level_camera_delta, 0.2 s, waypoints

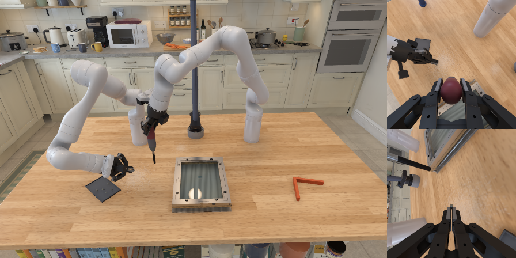R -307 715 835, 58 63 52, -20 72 -66, 2. L -191 519 863, -35 90 24, 56 0 83, 34. Camera 798, -1 52 86, 100 2 0

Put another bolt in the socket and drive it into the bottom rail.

R521501502491480476498 L500502500500500500466
